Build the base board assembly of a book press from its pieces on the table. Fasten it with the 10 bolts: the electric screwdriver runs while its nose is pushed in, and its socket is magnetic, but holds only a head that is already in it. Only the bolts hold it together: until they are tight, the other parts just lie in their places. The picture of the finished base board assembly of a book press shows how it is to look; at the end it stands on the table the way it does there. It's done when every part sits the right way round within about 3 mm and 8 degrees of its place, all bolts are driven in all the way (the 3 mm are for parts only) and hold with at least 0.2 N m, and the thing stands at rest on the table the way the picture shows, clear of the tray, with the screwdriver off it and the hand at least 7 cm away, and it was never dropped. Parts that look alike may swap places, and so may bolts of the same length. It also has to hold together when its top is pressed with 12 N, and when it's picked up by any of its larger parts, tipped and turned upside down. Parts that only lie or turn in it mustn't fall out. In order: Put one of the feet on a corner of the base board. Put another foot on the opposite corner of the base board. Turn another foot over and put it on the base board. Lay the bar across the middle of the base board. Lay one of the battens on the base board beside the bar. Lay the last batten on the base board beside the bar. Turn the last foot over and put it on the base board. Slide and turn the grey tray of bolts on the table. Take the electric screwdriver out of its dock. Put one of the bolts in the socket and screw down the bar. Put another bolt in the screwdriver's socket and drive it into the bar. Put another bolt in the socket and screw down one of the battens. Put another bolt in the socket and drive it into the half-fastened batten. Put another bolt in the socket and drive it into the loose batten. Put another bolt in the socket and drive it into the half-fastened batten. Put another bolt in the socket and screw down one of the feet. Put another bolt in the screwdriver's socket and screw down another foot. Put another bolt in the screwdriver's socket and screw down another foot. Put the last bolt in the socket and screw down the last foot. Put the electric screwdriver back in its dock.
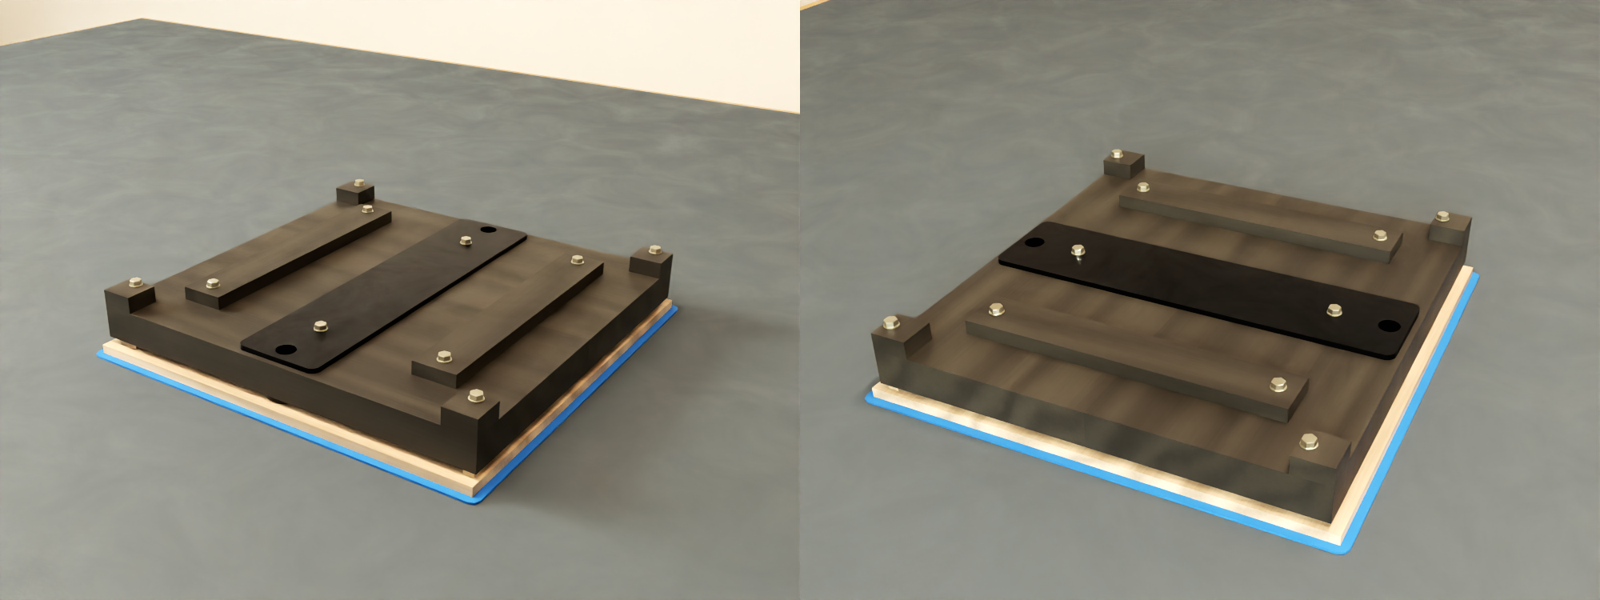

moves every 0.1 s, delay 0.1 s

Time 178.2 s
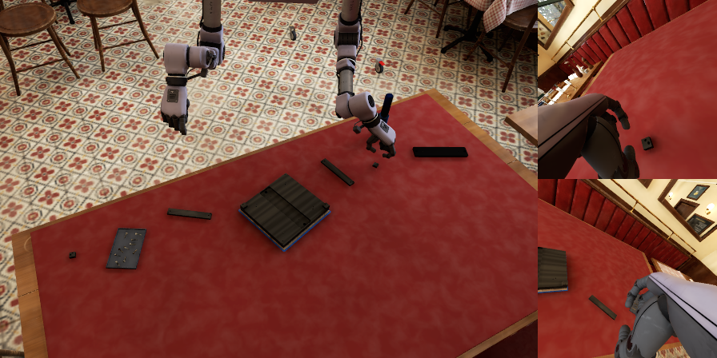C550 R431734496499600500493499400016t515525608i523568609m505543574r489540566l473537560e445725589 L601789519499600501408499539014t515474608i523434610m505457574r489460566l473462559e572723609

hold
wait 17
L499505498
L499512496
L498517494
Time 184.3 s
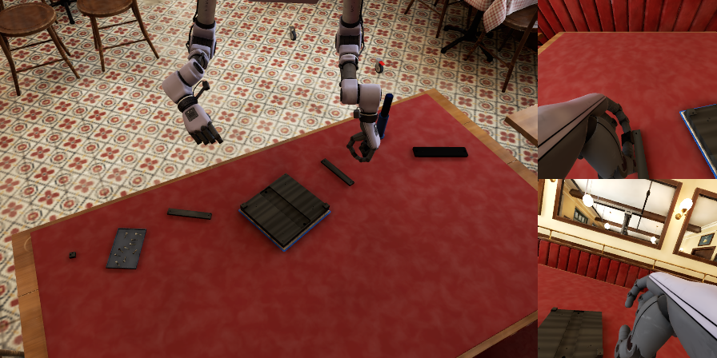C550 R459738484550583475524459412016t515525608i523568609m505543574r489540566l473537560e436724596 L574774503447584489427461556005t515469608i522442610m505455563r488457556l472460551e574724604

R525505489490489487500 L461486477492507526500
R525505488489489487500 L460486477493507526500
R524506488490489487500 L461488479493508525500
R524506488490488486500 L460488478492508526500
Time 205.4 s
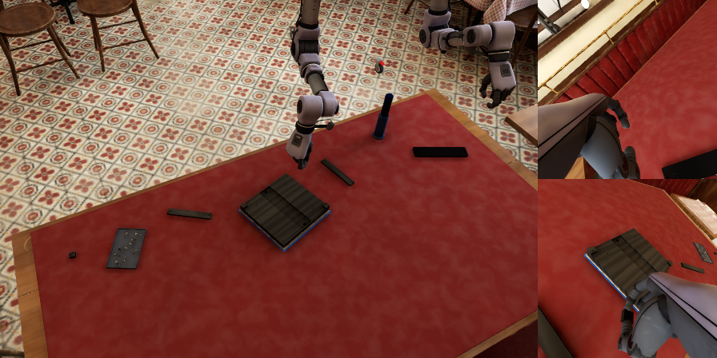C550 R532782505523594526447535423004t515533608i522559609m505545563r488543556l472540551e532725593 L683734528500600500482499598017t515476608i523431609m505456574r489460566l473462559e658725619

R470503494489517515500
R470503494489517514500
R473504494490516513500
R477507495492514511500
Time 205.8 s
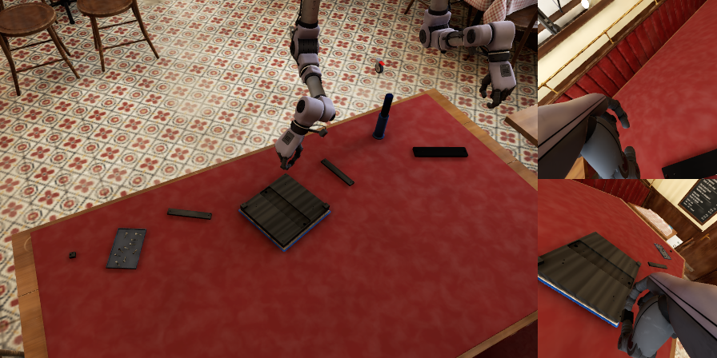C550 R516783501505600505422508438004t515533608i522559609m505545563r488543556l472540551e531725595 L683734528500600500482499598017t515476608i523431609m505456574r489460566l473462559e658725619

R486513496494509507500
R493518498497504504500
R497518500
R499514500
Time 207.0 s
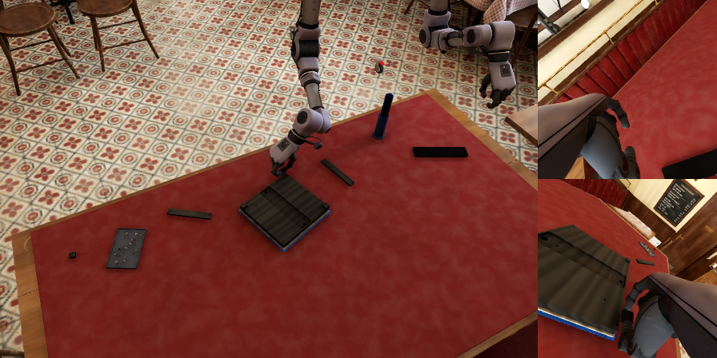C550 R510792499496600498415496447004t515533608i522559609m505545563r488543556l472540551e532725593 L683734528500600500482499598017t515476608i523431609m505456574r489460566l473462559e658725619

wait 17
Rt503512495
hold
hold
hold
Rt503512494
hold
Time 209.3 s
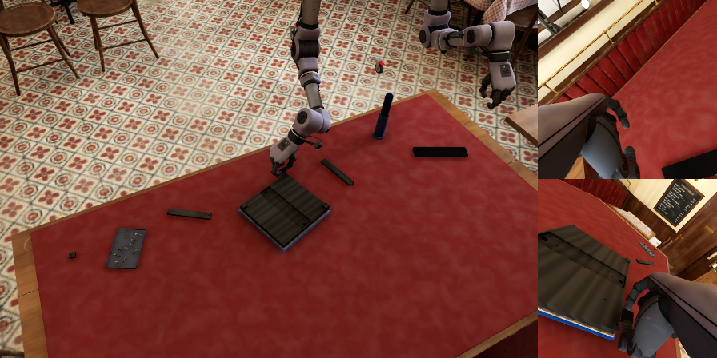C550 R510792499496600498415496447004t515533608i522559609m505545563r488543556l472540551e532725593 L683734528500600500482499598017t515476608i523431609m505456574r489460566l473462559e658725619

hold
hold
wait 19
R502501500t502512495
R506504499
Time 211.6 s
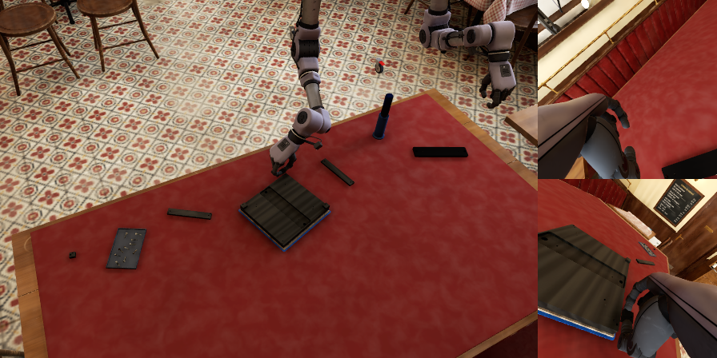C550 R510792499496600498415496447004t515533608i522559609m505545563r488543556l472540551e532725593 L683734528500600500482499598017t515476608i523431609m505456574r489460566l473462559e658725619

R509505498500501501500
R509505498
R506505498
R502504499
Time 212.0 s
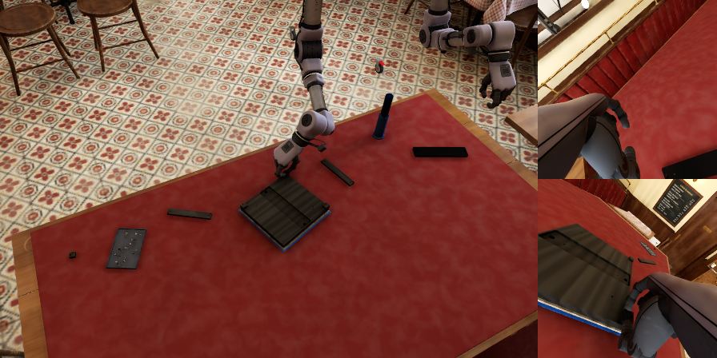C550 R514795499495600498415495448004t515533608i522559609m505545563r488543556l472540551e535725591 L683734528500600500482499598017t515476608i523431609m505456574r489460566l473462559e658725619

R499502500
R498502500
R498503501
R499503500
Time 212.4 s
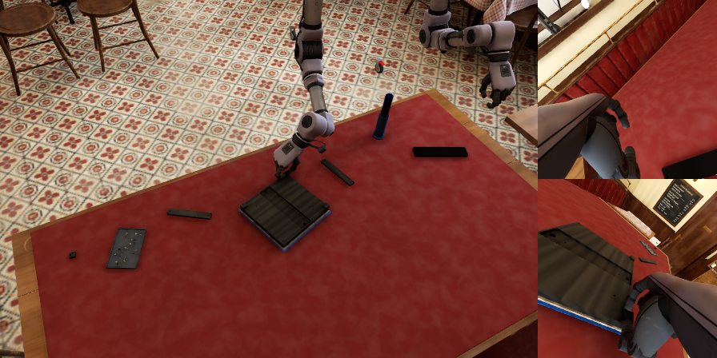C550 R513796498495600498415495448004t515533608i522559609m505545563r488543556l472540551e536725591 L683734528500600500482499598017t515476608i523431609m505456574r489460566l473462559e658725619

R500502500
hold
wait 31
Rt502510496i499490495
Rt501504498i500496498
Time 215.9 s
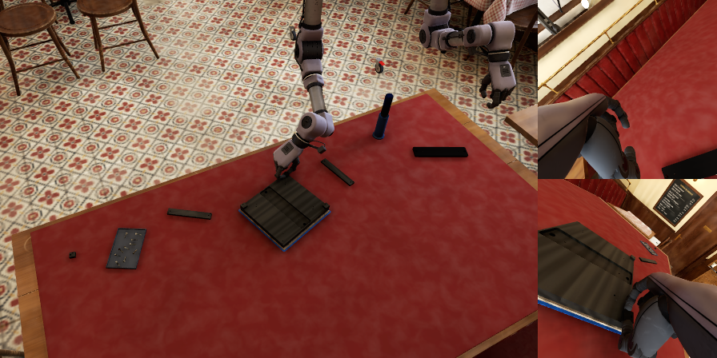C550 R513796498495600498415495448004t514533608i522559609m505545563r488543556l472540551e535725591 L683734528500600500482499598017t515476608i523431609m505456574r489460566l473462559e658725619

Rt500499500i500501500
hold
Rt500499500i500501500
Rt500499500i500501500
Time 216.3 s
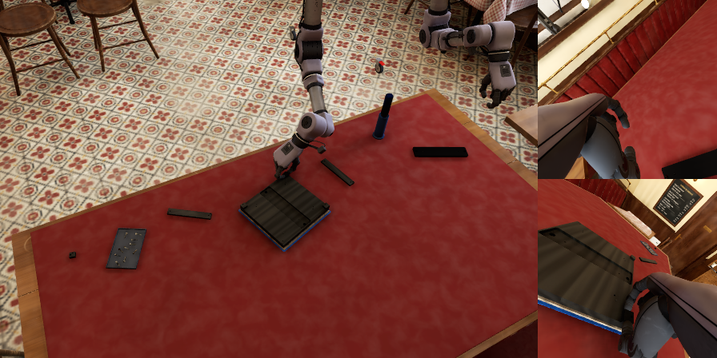C550 R513796498495600498415495448006t514531608i522560610m505545563r488543556l472540551e535725591 L683734528500600500482499598017t515476608i523431609m505456574r489460566l473462559e658725619

Rt500497500i500503500
Rt501493501i501508500m500499503r500499502l500499502
Ri501509501m500499507r500498506l501498505
Rt501497500i501508500m500498507r500497507l501498505
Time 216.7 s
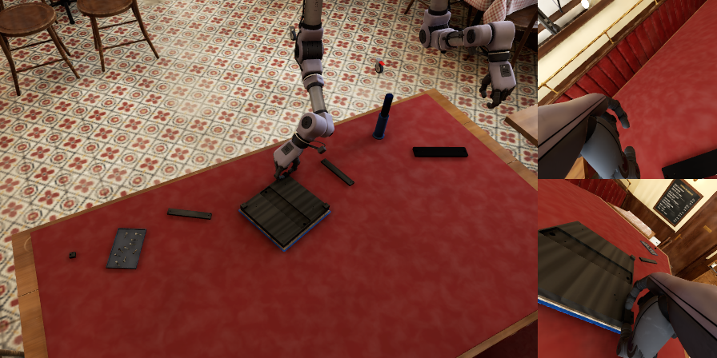C550 R513796498495600498415495448013t515526608i523566609m505544565r488542557l472539552e535725591 L683734528500600500482499598017t515476608i523431609m505456574r489460566l473462559e658725619

Rm500500506r500498506l500499505
Ri500503501m500500504r500499504l500500504
Ri500501501m500501503l500500503
Ri500500501m500500502
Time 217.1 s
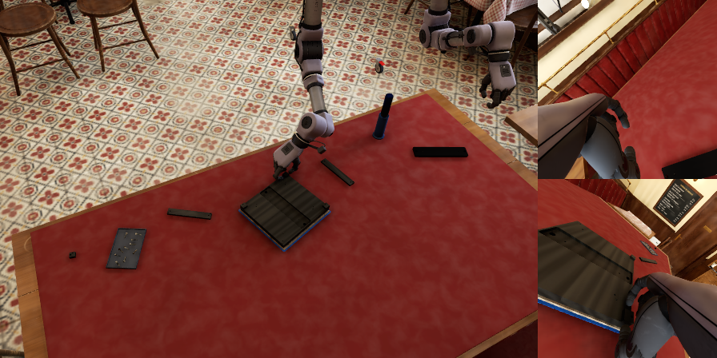C550 R513796498495600498415495448017t515525608i523571609m505543573r489540565l473538558e535725591 L683734528500600500482499598017t515476608i523431609m505456574r489460566l473462559e658725619

Ri500499501r500500501
Ri500498501
hold
Ri500498500
Ri500498500
hold
hold
Ri500499500
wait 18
Ri500500501
hold
hold
hold
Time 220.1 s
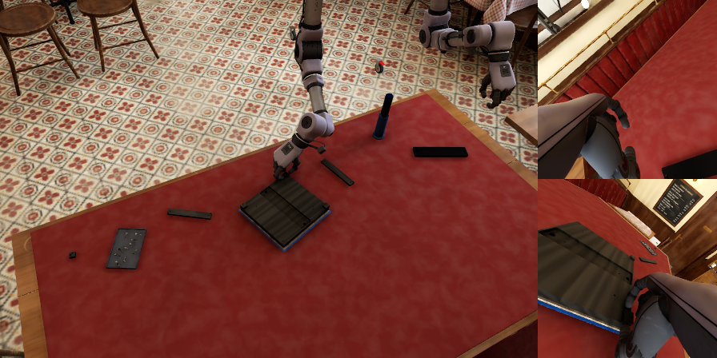C550 R513796498495600498415495448016t515525608i523568609m505543574r489540566l473538559e535725591 L683734528500600500482499598017t515476608i523431609m505456574r489460566l473462559e658725619

hold
hold
hold
hold
hold
hold
hold
hold
hold
hold
Ri500501500
hold
hold
hold
hold
hold
hold
hold
hold
hold
Ri500500501
hold
hold
hold
hold
hold
hold
hold
hold
hold
hold
hold
hold
hold
hold
hold
hold
Ri500501500
hold
hold
hold
hold
hold
Ri500500501
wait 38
Ri500501500
hold
hold
hold
hold
Ri500500501
hold
hold
hold
hold
hold
hold
hold
hold
hold
hold
hold
hold
hold
hold
hold
hold
hold
hold
hold
hold
hold
hold
hold
hold
hold
hold
hold
hold
R500499501
R500494501
R500487500t500497500i500503500
R500480499t500494501i500506500
R500474502t500491501i501509500
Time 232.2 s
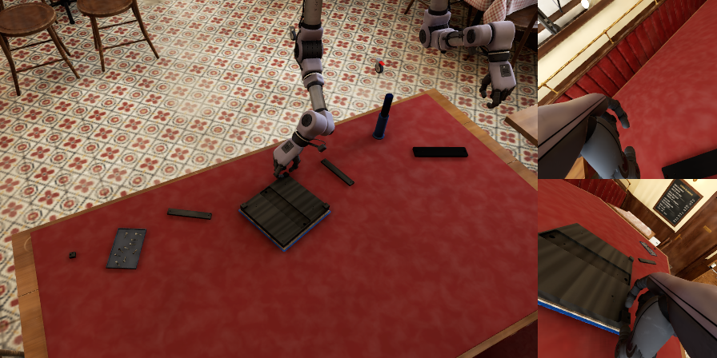C550 R513794499495600498415495448017t515524608i523569610m505543574r489540566l473538559e535725592 L683734528500600501482499598017t515476608i523431609m505456574r489460566l473462559e658725619

R499467509501499500500t500491503i501508502
R497464518501498499500
R496464525501498498500
R496465529501497498500
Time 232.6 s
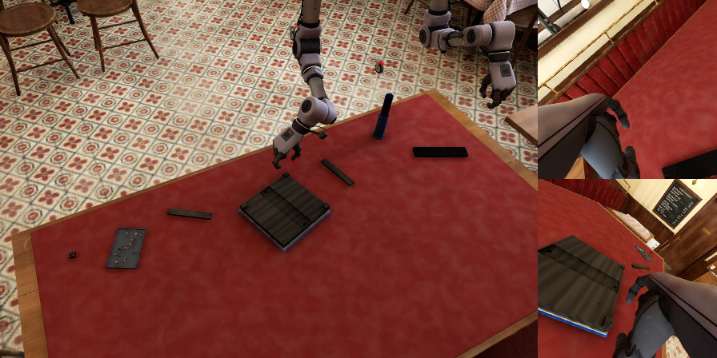C550 R513780502496600498416496446032t515514611i524579612m505543574r489540566l473538559e533726598 L683734528499600500482499598017t515476608i523431609m505456574r489460566l473462559e658725619

R496469527501497499500
R497475522501498499500
R498483516
R499490509500499499500
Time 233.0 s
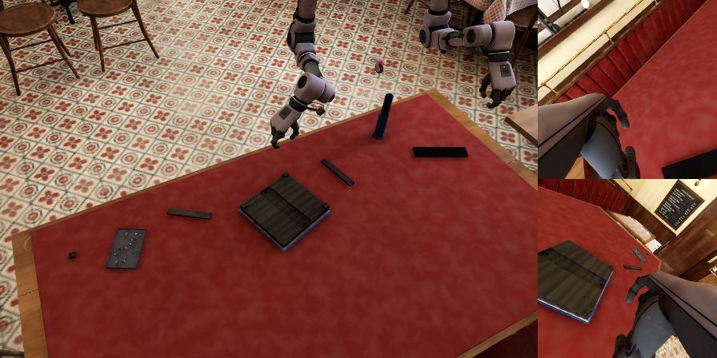C550 R512767514498600499418498443033t515513611i524579612m505543574r489540566l473538559e528725610 L683734528499600501482499598017t515476608i523431609m505456574r489460566l473462559e658725619

R500496504
hold
hold
hold
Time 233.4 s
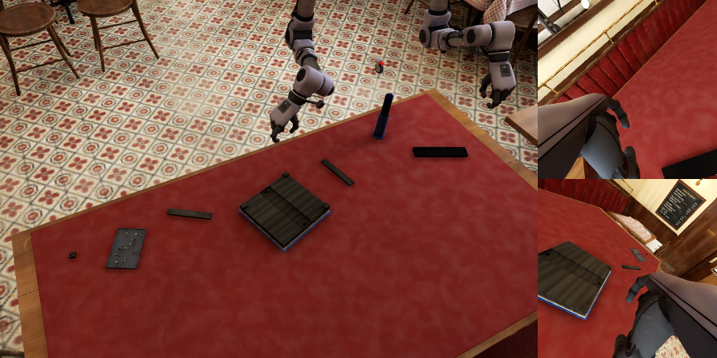C550 R512764516499600499418499442033t515513611i524579612m505543574r489540566l473538559e527724613 L683734528500600500482499598017t515476608i523431609m505456574r489460566l473462559e658725619

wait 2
B499504508
B496513522
B492522538
R503501502 B489530552
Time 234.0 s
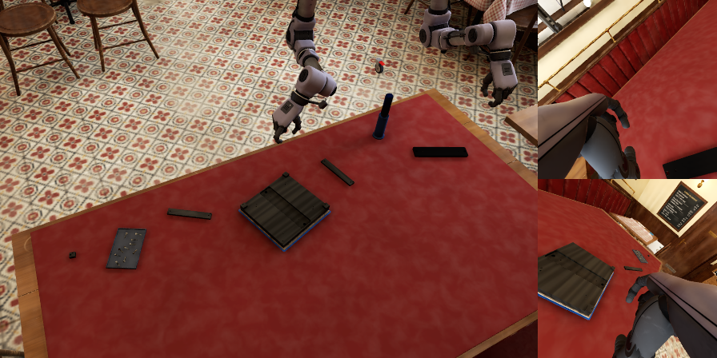C550 R516764515499600499420499440033t515513611i524579612m505543574r489540566l473538559e529724612 L687734532499600500479500598017t515476608i523431609m505456574r489460566l473462559e660725622

B486536563
B485539566
B485539566
B486536564
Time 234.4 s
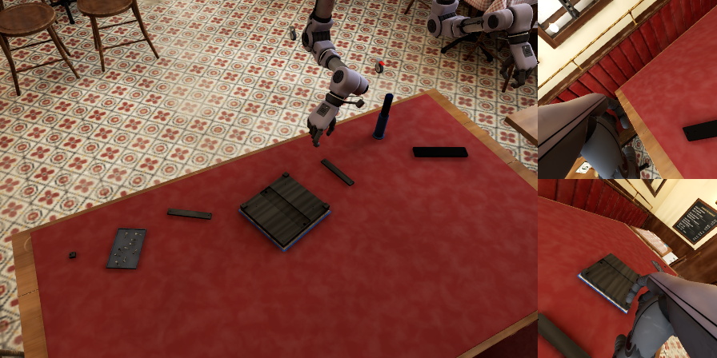C550 R545764512499600499430499429033t515513611i524579612m505543574r489540566l473538559e545724610 L712734555499600500465500594017t515476608i523431609m505456574r489460566l473462559e673725643

B489531555
R498500499500500500500 B492524542
B495515525
B498507512
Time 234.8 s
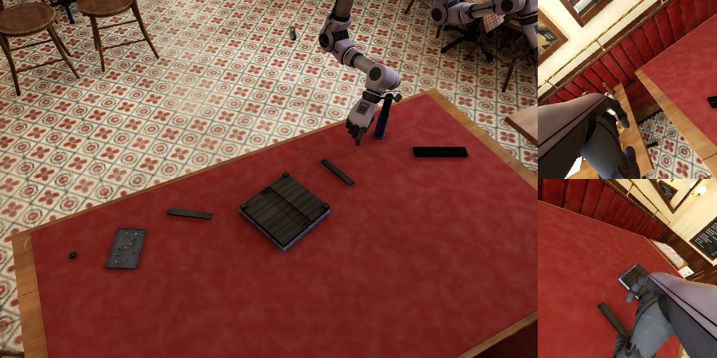C550 R581764516499600499445499417033t515513611i524579612m505543574r489540566l473538559e561725610 L737734589499600500447500585017t515476608i523431609m505456574r489460566l473462559e681725664

R499499499 B500506511
B501514524
B501525541
B502533554
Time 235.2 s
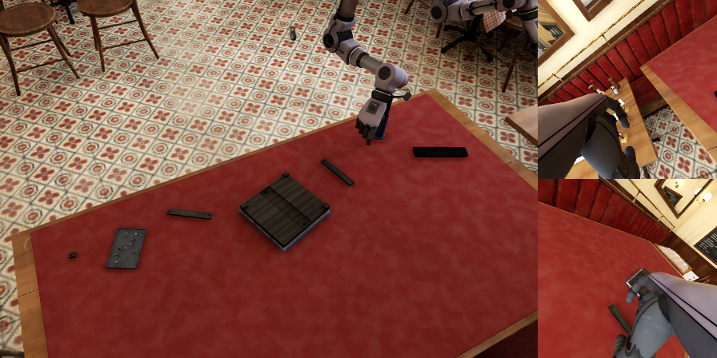C550 R588764515499600499448498415033t515513611i524579612m505543574r489540566l473538559e566725610 L740734595499600500444500583017t515476608i523431609m505456574r489460566l473462559e683725670

B502538563
B501541567
B501541568
B501538563
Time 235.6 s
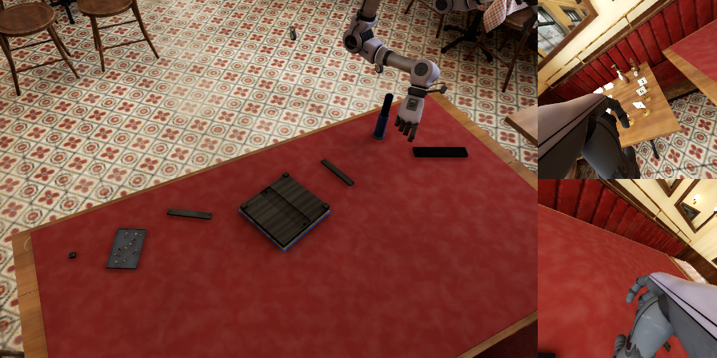C550 R628764521499600499465499406033t515513611i524579612m505543574r489540566l473538559e586725610 L762734629499600500429500571017t515476608i523431609m505456574r489460566l473462559e690725690

R499500500 B501531551
B501524539
B501513523
hold
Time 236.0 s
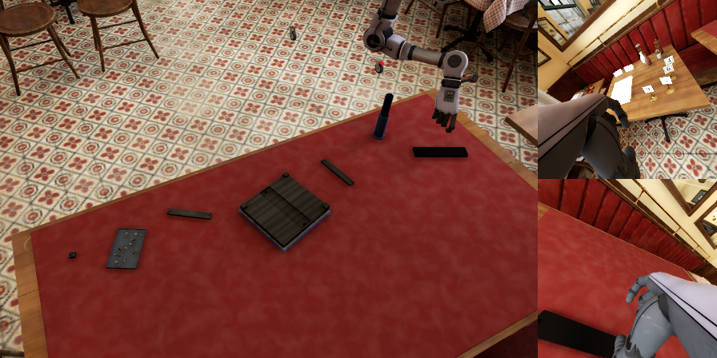C550 R660764534499600499481499402033t515513611i524579612m505543574r489540566l473538559e604725613 L775734661499600500419500558017t515476608i523431609m505456574r489460566l473462559e694725709

hold
hold
hold
hold
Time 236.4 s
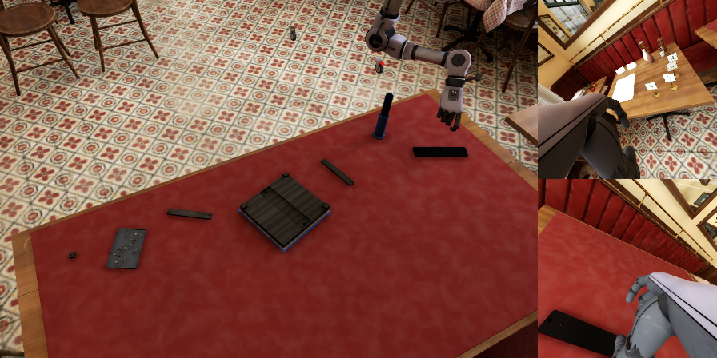C550 R661764534499600499482499402033t515513611i524579612m505543574r489540566l473538559e605725613 L775734663499600500418499557017t515476608i523431609m505456574r489460566l473462559e694725710

hold
hold
hold
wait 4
R500504500
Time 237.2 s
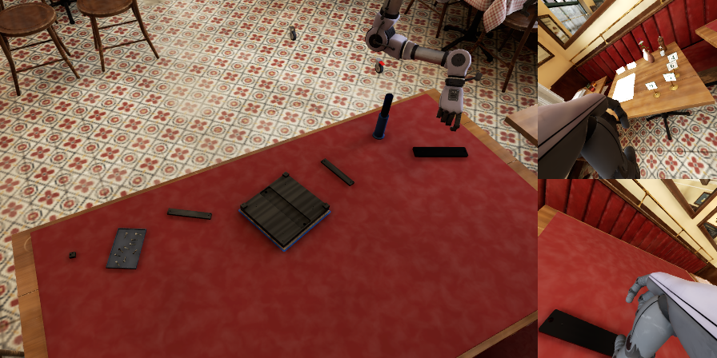C550 R662764534500600499482499402033t515513611i524579612m505543574r489540566l473538559e605725613 L775734663499600500418499557017t515476608i523431609m505456574r489460566l473462559e694725710

R500511500
R501522501
R501533501
R501540501
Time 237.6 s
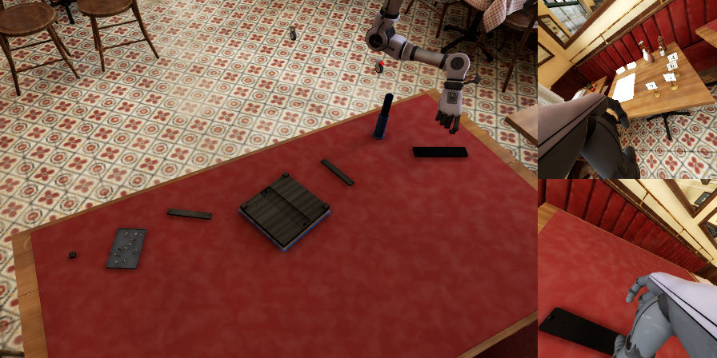C550 R662769534500600499482499402033t515513611i524579612m505543574r489540566l473538559e605725614 L775734663499600500418499557017t515476608i523431609m505456574r489460566l473462559e694725710

R501541501
R501536501
R500526501
R500516501
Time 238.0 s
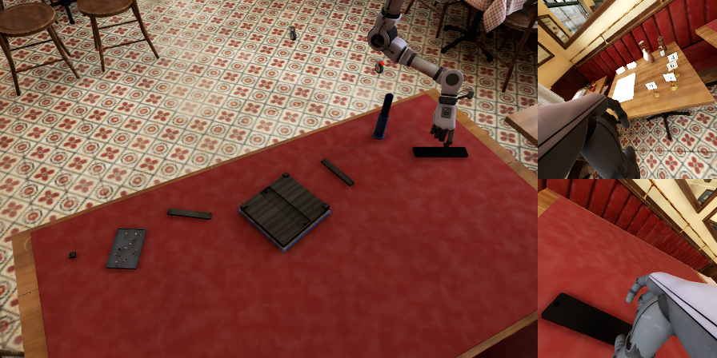C550 R662786534499600499483499402033t515513611i524579612m505543574r489540566l473538559e608725614 L775734663499600500418499557017t515476608i523431609m505456574r489460566l473462559e694725710

hold
R500501500
hold
hold
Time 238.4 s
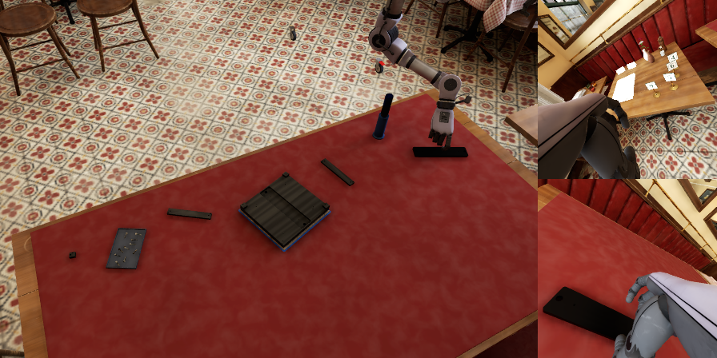C550 R662790535500600499482499402033t515513611i524579612m505543574r489540566l473538559e608725615 L775734663499600500418499557017t515476608i523431609m505456574r489460566l473462559e694725710

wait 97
R500501500
R501506500
R503511500
R505516500
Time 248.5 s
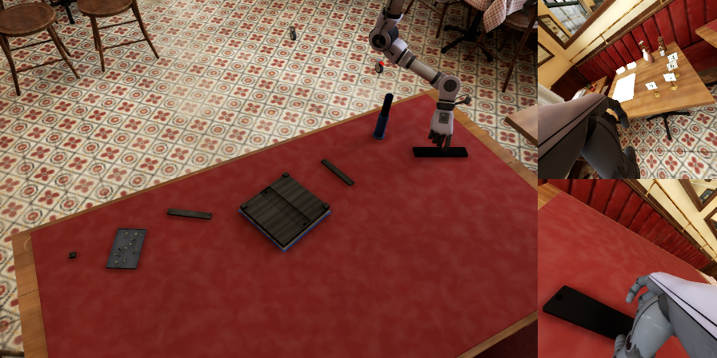C550 R662792535500600499482499402033t515513611i524579612m505543574r489540566l473538559e609725614 L775734663499600500418499557017t515476608i523431609m505456574r489460566l473462559e694725710

R506518499
R504517499
R502513500
R501510500
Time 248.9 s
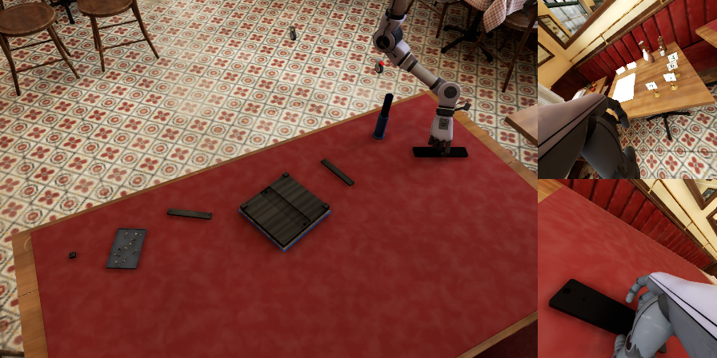C550 R664798534500600499482499402033t515513611i524579612m505543574r489540566l473538559e612726613 L775734663499600500418499557017t515476608i523431609m505456574r489460566l473462559e694725710

R501508500t500502498i500498498
R500506500t501503500i500498500
R500505500t501506499i500494499m500500498r500501498l500500499
Rt501511499i499490498m500500497r500500497l500500497
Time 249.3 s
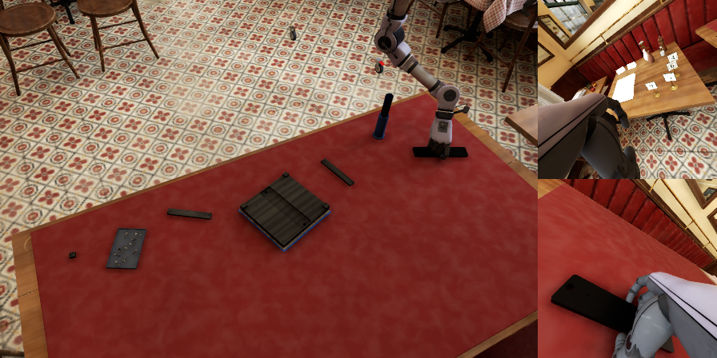C550 R665802534500600499482499402030t516515610i524578611m505543574r489540566l473538559e614726612 L775734663499600500418499557017t515476608i523431609m505456574r489460566l473462559e694725710

R500503501t501516497i499485495m500500497r500500497
Rm500500497r500500497l500500498
Rt501515495i499483493m500500497r500500497l500500498
Rt501511496i499487495m500500497r500500497l500500498
Rt500507498i499490497m500500497r500500497l500500498
Rt501504499i500494498m500500497r500501497l500501498
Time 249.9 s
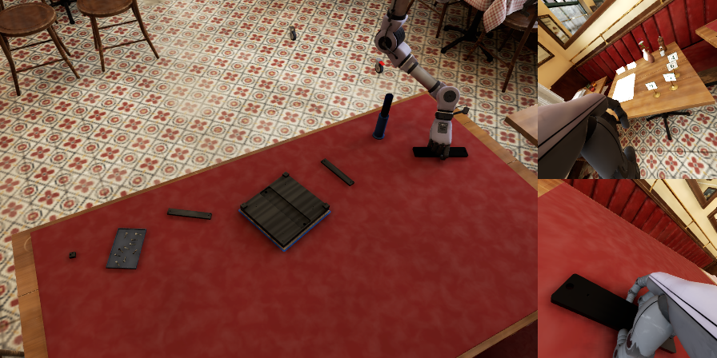C550 R665803534500600499482499402024t515520609i523575610m505543568r489540560l473538555e614726612 L775734663499600500418499557017t515476608i523431609m505456574r489460566l473462559e694725710

Rm500500497l500501498
Rt501511497i499488496m500501499r500502499l500501499
Rt502519495i499481492r500501500
Rt502522493i498477490m500501499r500501500l500501499
Rr500501499
